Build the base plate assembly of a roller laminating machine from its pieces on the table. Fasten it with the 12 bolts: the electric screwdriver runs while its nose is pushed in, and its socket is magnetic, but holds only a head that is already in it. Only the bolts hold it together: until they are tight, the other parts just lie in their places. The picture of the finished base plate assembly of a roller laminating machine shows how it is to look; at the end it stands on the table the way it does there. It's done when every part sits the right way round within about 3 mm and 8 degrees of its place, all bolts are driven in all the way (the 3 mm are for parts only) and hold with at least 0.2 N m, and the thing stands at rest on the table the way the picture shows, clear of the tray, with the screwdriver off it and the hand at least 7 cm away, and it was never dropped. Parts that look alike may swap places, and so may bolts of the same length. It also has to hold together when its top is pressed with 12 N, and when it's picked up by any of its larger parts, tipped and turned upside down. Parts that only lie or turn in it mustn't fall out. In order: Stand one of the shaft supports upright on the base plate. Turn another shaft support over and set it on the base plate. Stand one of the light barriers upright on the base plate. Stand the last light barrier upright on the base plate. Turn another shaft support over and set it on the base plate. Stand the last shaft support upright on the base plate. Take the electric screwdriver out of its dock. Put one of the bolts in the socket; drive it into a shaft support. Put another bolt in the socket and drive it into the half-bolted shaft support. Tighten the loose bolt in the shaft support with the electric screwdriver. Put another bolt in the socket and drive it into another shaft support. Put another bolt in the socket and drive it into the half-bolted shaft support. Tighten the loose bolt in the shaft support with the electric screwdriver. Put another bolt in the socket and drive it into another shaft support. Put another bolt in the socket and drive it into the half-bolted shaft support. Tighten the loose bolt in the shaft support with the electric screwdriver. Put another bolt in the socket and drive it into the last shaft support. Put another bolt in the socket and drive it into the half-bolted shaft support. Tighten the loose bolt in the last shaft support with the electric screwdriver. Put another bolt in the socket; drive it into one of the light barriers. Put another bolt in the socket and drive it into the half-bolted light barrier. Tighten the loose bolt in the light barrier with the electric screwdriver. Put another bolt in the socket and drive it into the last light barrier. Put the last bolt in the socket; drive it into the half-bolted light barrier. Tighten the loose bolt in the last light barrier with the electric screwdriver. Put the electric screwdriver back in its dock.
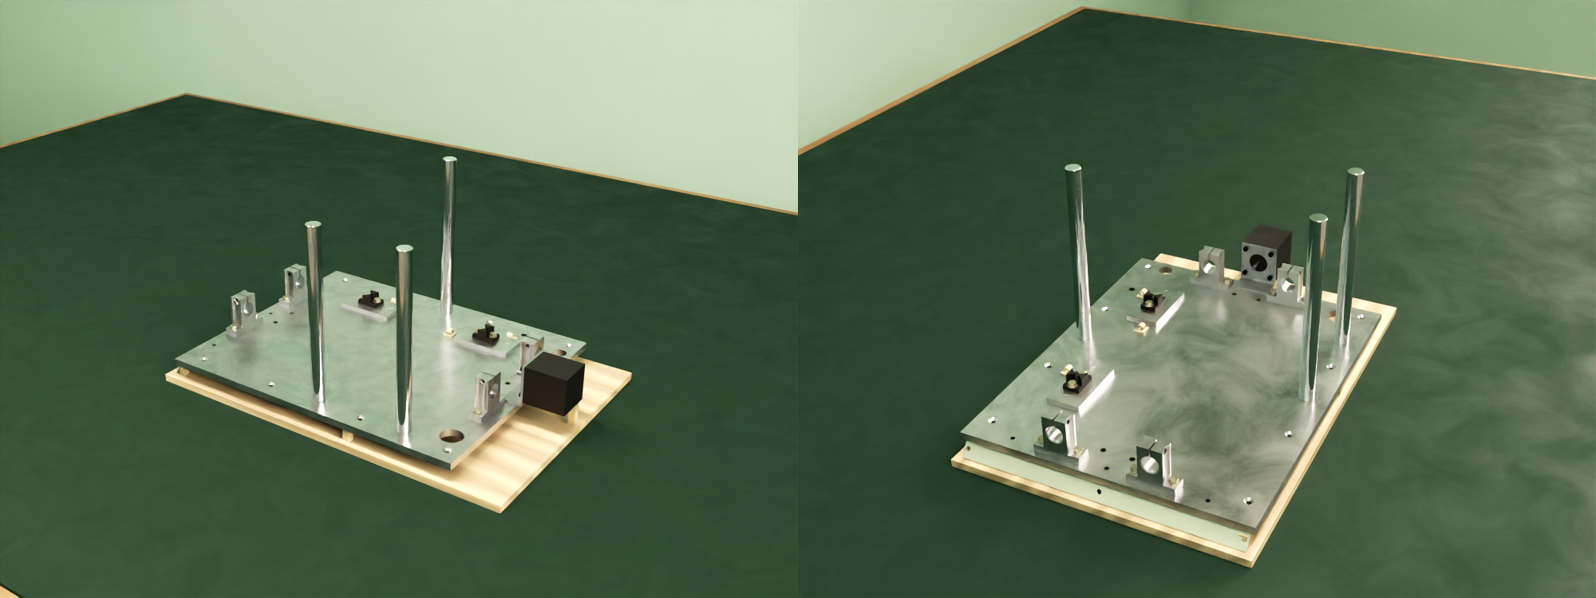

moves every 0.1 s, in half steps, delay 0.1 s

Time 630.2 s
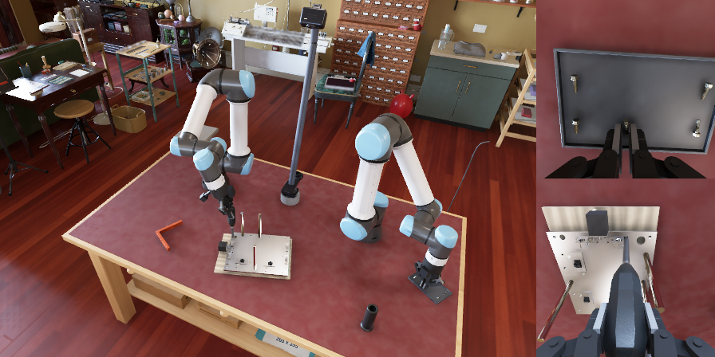C537 R464760532534594496510500599032 L663807478500600500556500417011

hold
hold
hold
L500502500500500500497
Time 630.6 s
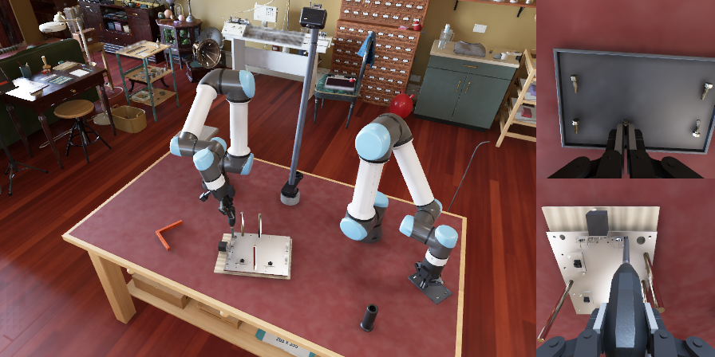C537 R464760532534594496510500599032 L663807478500600500556500417002

hold
hold
hold
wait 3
L500498500
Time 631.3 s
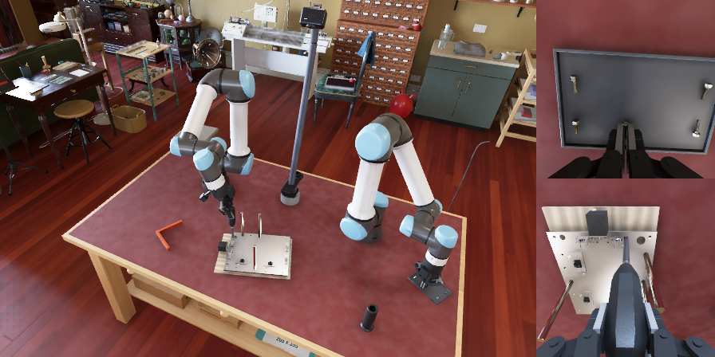C537 R464760532534594496510500599032 L663807478500600500556500417002

L500492500
L500488500
L502486499
L502488499
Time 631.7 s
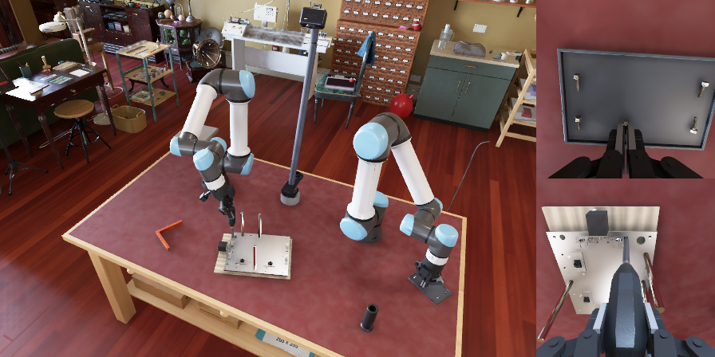C537 R464760532534594496510500599032 L663805478500600500556500417002

L500488500
L500490500
L500492500
hold
